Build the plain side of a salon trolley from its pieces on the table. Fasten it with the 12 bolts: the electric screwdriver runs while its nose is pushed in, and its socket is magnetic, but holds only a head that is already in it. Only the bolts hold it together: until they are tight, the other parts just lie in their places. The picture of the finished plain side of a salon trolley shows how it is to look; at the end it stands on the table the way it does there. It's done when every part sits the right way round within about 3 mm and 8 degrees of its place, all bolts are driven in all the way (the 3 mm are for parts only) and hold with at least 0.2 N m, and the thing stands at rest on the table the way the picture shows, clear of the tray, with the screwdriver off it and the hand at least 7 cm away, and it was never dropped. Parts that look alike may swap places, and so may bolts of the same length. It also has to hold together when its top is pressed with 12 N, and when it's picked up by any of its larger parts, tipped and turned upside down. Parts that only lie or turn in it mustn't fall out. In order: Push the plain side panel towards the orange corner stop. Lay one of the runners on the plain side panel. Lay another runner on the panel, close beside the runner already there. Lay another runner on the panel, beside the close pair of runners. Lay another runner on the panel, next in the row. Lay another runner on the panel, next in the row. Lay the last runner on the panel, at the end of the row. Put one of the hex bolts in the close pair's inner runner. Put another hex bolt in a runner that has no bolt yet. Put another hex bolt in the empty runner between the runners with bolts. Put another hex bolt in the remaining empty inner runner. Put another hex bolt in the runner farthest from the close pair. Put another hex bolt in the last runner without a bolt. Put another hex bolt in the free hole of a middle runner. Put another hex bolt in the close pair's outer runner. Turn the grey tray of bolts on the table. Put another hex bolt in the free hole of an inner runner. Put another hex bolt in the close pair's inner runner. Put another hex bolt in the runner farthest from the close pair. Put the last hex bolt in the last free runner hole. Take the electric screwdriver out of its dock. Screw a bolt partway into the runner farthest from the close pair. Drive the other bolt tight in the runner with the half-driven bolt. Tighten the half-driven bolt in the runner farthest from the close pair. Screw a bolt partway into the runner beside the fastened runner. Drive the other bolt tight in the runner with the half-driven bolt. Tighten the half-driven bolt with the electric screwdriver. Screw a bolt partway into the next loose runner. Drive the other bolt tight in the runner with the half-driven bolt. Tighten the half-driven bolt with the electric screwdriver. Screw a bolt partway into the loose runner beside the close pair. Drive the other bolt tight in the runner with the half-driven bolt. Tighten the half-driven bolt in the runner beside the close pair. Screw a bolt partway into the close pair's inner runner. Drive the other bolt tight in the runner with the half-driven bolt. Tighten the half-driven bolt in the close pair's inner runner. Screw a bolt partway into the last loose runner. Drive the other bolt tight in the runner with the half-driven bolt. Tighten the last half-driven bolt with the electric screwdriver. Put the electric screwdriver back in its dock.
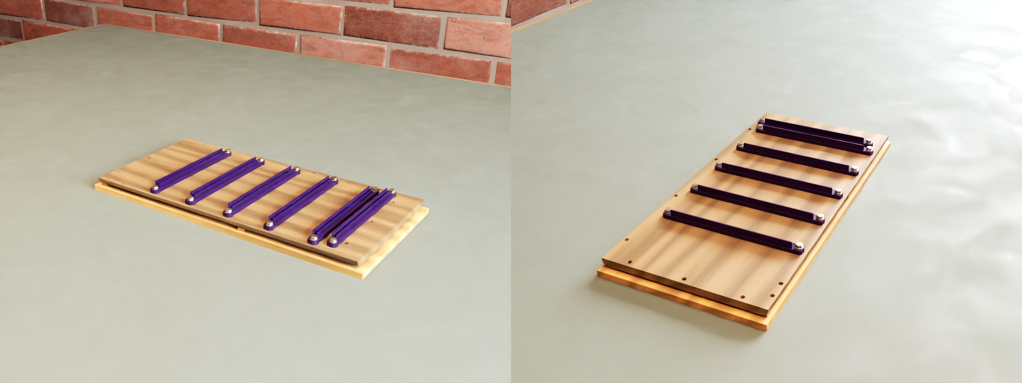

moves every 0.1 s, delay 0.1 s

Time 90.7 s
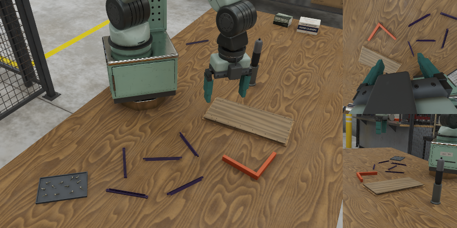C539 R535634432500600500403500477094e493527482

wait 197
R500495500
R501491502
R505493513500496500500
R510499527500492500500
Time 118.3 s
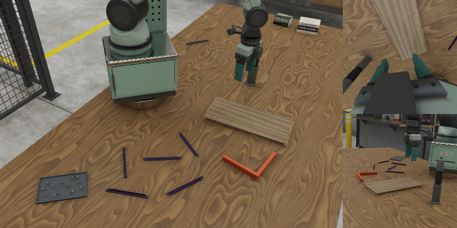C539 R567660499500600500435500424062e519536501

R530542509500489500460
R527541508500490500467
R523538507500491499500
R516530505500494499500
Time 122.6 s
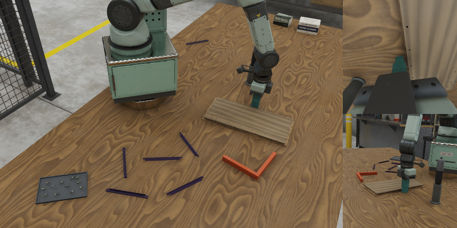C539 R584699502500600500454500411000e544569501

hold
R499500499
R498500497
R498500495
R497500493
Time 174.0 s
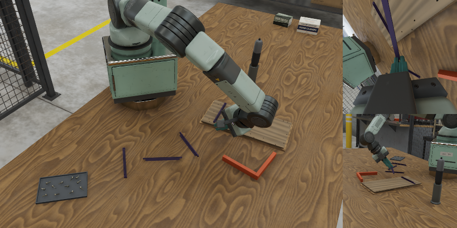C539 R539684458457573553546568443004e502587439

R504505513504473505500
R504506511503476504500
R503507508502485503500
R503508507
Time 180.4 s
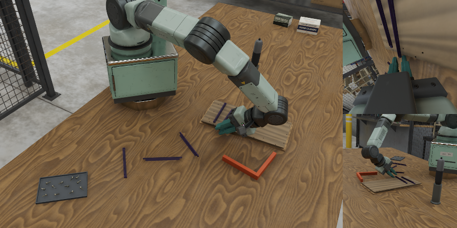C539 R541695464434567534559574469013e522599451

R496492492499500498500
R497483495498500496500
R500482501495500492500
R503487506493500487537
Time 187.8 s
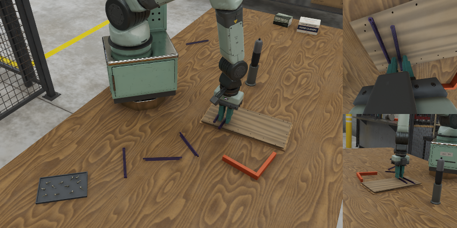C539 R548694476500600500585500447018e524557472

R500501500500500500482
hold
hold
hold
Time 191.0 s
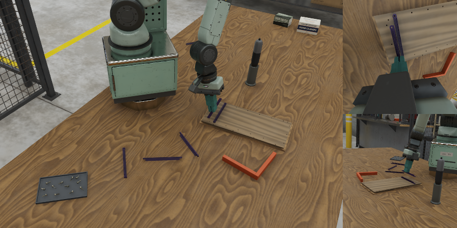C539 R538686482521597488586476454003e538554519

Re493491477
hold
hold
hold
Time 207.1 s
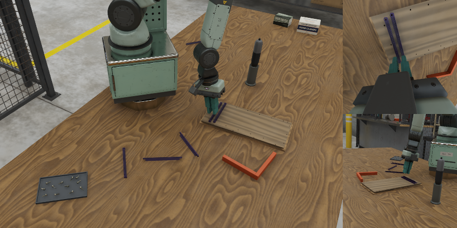C539 R537687480517598491582480446019e535551505

R480489464505516505534
R477490465505516504500
R474491465505516504500
R472492464504516504500
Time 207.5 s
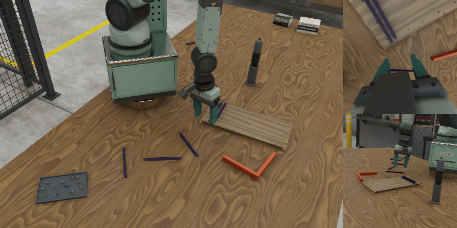C539 R526682462508600495565491425060e513543475

R469493466503516504500
R465494467503516504500
R462494468503517504500
R460495470502517503500
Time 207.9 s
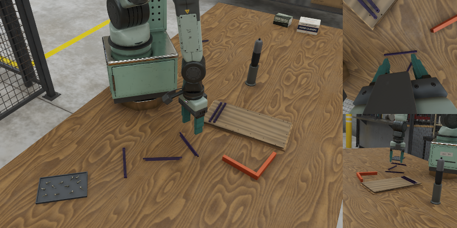C539 R511679448501600499545498411060e492542460

R459495474501516502500
R458496477501516501500
R457497479500516500500
R456497481500516500500
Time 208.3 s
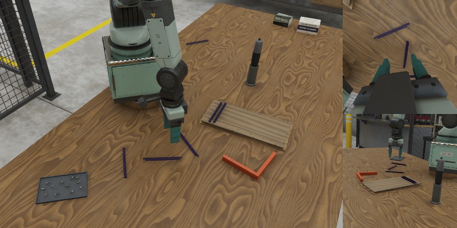C539 R496678439500600500525500403060e479541455

R459498486500515500500
R467500490500512500500
R476501493500506501500
R487501497
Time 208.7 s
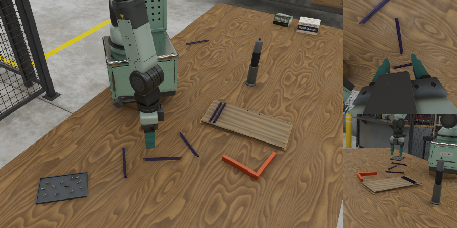C539 R478677433500600500506500400060e463541453

R495501499
hold
hold
R500500500
Re506499501
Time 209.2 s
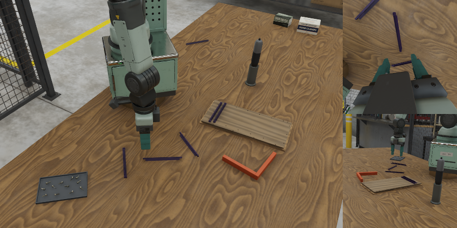C539 R477677433499600500506500400060e463541453

hold
R500500500500501500500
hold
hold
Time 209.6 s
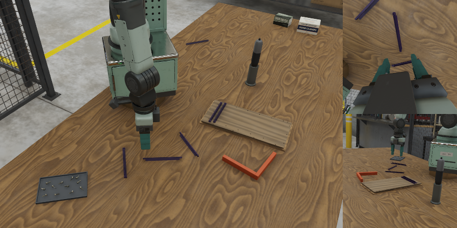C539 R477677433499600500505500400060e464541453

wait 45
R500500500500500500468
R503501500
R508502500
R517505501
R525507502
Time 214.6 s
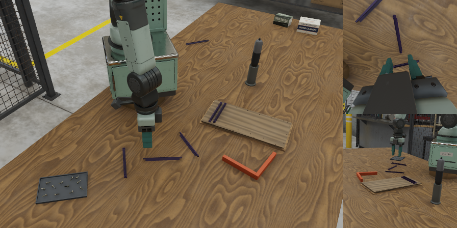C539 R481678433499600500505500400029e467542453

R530510503
R533511502500501500500
R534513502
R534514503
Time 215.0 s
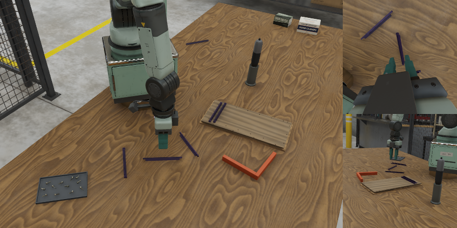C539 R493682434499600500504500400028e477545451

R532517503
R530520502500501500500
R522523501
R514526501
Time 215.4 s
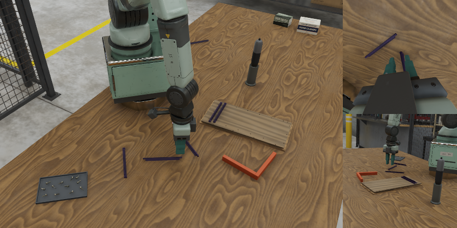C539 R506690435499600500503500400028e490552450

R506523501
R502515500
R500507499
R500502500500500499472
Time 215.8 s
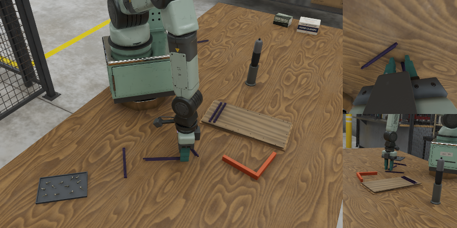C539 R509699435499600500503500400028e497560447

hold
R500500500500500500500
hold
R500500500
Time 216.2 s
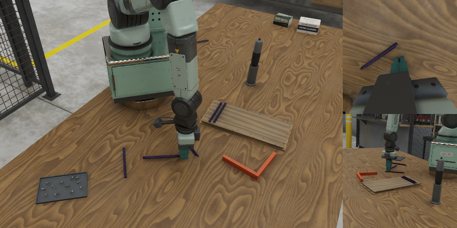C539 R509699435500600500503500400004e497561447

hold
hold
hold
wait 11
R500498500
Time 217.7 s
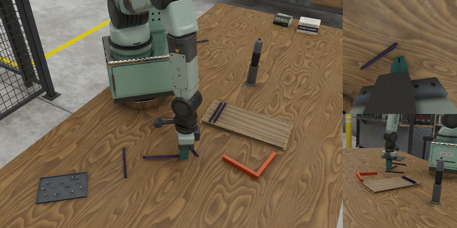C539 R509699435500600500503500400004e497560447

R500493500
R501488501499502500500
R503484503498506500500
R505483504496510500500
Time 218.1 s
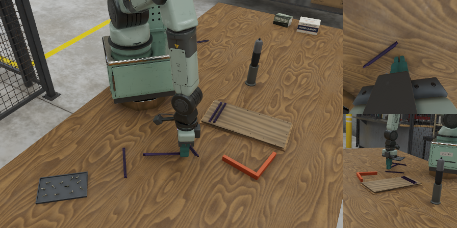C539 R509694436500600499499499400004e497556450

R507486506494513501500
R508489506494516501500
R509490506493517501500
R509492507493517502500
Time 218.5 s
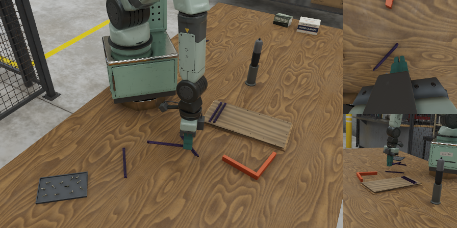C539 R512689438498600491480491402004e504552458

R510493507493517502500
R508494508494517503500
R509495508494517503500
R510496508494516503500
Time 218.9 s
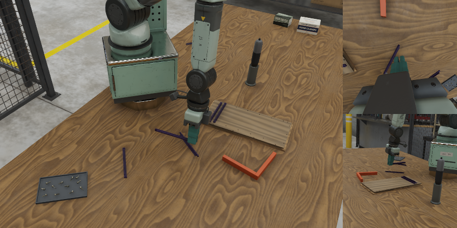C539 R517686441490598482454480414004e520550475

R510496507494516504500
R509496507495517504500
R510497508495517505500
R510498508495516505500
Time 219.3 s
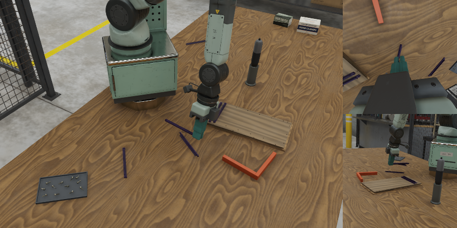C539 R521685445479595478436470430004e531553488

R510498508495517505500
R510498508495517505500
R510498507496516505500
R510499508497516506500
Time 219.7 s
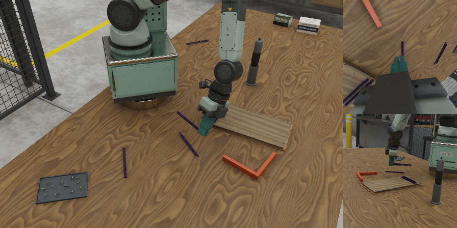C539 R525684448468592478424461447004e537557497

R510499508497517506500
R510499508497517506500
R510500508497517507500
R510500508498517507500
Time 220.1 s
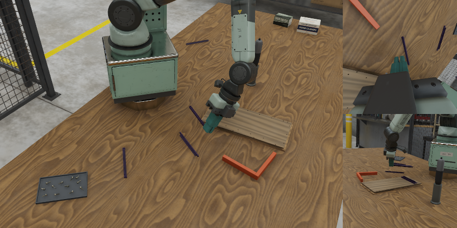C539 R529683451455588484417452470004e542563504

R510500508499516506500
R510500508499517506500
R510501508499517507500
R510501508500517507500
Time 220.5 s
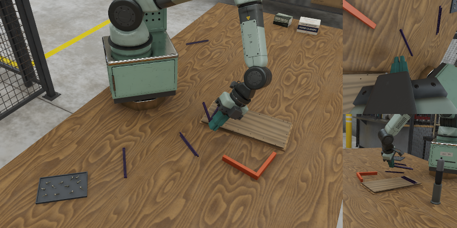C539 R534683455443582496418442495004e546573506

R510502508500517507500
R510502508500517507500
R510502508501517507500
R510503507502517506500
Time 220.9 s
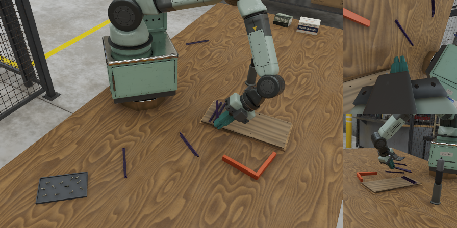C539 R538684458436576510425435512004e548580503

R510504508502517506500
R509504508502516506500
R508505507502514505500
R507506505502512504500
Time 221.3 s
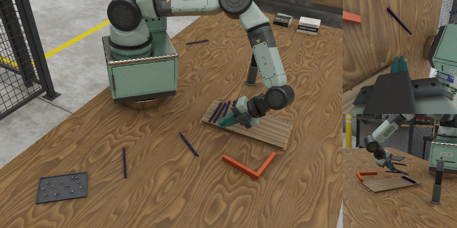C539 R542685461434570528436428528004e549588496

R506507505
R504508503501502501500
R502505502
hold
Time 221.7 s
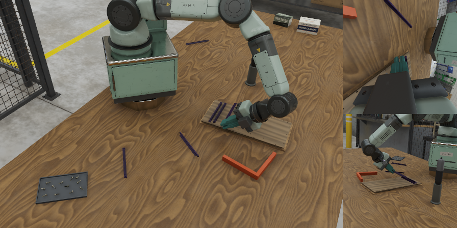C539 R545688463434567535441425531004e548595492

hold
hold
Re494491485
hold
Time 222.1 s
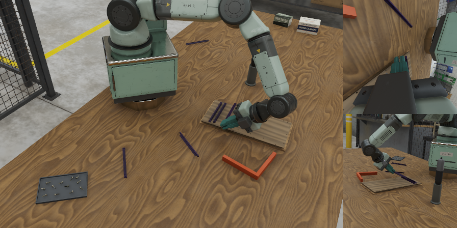C539 R545688463434567535441426531004e548594492

hold
hold
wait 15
R500501500
R500503500
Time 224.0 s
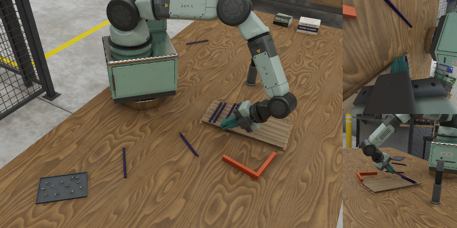C539 R545688463434567535441426531004e547592488

R500506500
R500509500
R500511500
R500511500
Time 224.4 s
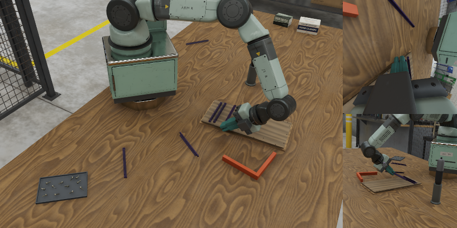C539 R545692463434567535441426531004e547595488

R500509499
R500506499
R500503500
hold
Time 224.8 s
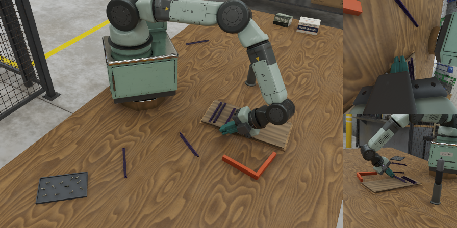C539 R545695463434567535441426531004e547598487

hold
hold
Re497496493
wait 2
R500500500500500500515
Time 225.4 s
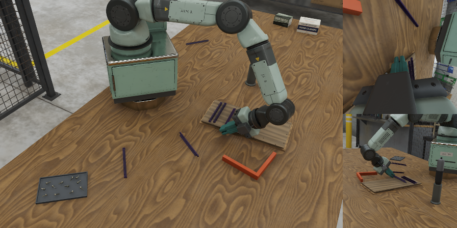C539 R545695463434567535441426531004e546597485

R500500500500500500509
hold
hold
hold
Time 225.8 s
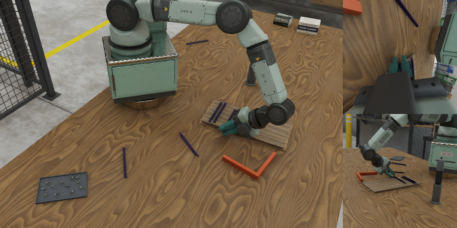C539 R545695463434567535441426531013e546597485

hold
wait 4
Re498498497
hold
hold
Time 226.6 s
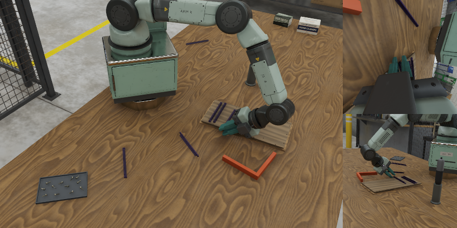C539 R545695463434567535441426531013e546597485

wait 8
R498500496
R496499492
R497492493499500498500
R499483498498500495500
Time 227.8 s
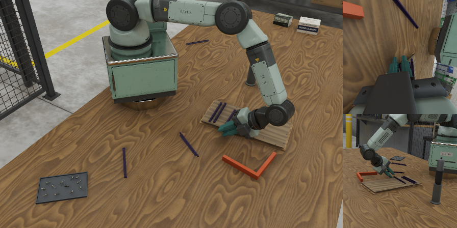C539 R544695461434567535441426531013e545596484

R504482506495500491500
R508487512493500487537
R511491516492500485500
R512492518492500484500
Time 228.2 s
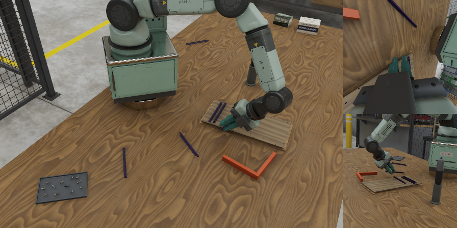C539 R545688463443577530432436536013e545582488

R512493518492500485500
R512493518492500484500
R511493518492500484500
R512493519492500484500
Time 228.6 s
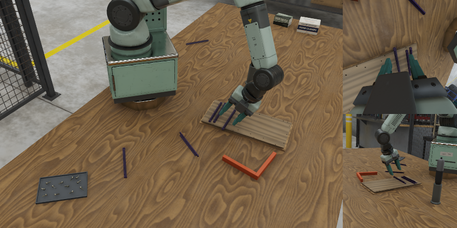C539 R550685471463591520420458542050e541566496

R512494519492500485500
R512495519492500485500
R511496517492500485500
R509497514494500487500
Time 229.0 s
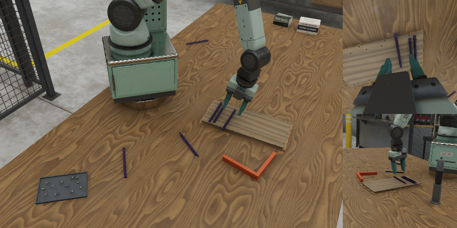C539 R555683479486599508413484546050e536554504

R507498511496500491500
R505499508497500495500
R503500505
hold
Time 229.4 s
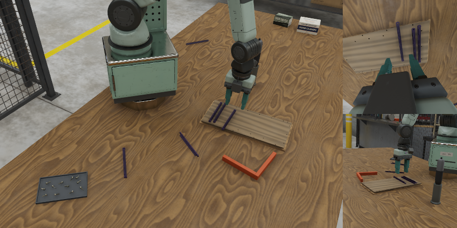C539 R559682484500600500411500546050e533549506

hold
hold
Re497499492
hold
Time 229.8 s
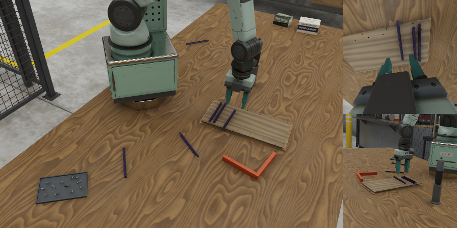C539 R559682485500600500411500546050e533549506

hold
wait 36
R499501500500500500468
R498504499500501500500
R497509498500502500500
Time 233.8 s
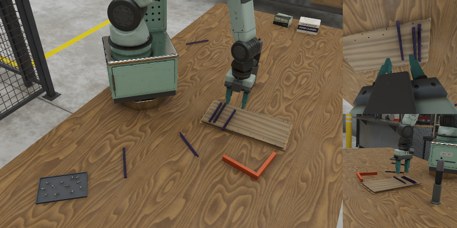C539 R559682484500600500411500546050e533549504

R495515496500503500500
R495520496500503500500
R496522498
R498518499500501499500
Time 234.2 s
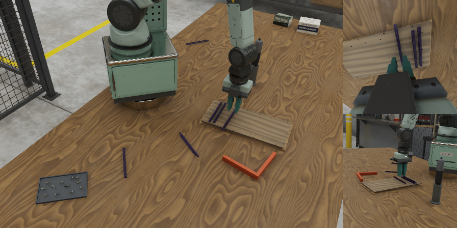C539 R557688483500600500413500550018e535553501

R499513500
R500508500
hold
R500501500500500500482
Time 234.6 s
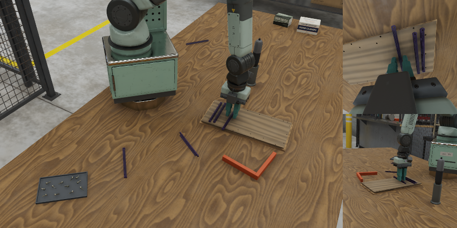C539 R557694483501600500414500551018e537558497

hold
hold
hold
hold
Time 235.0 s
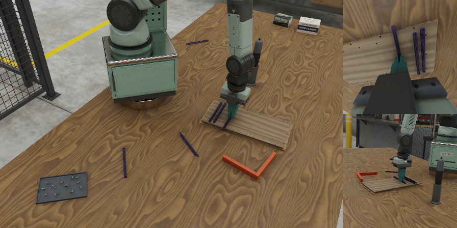C539 R557695483501600500414500551003e537558497

hold
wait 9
R502498503500499500500
R504496507500498500500
R506497511500497500500
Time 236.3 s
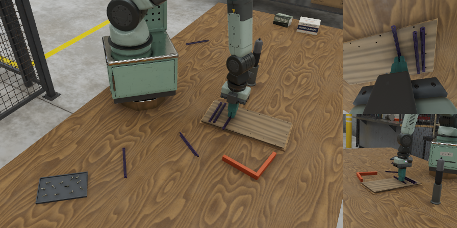C539 R557694484501600500413500550003e537558498

R507500512500497500500
R506501510500498500500
hold
hold
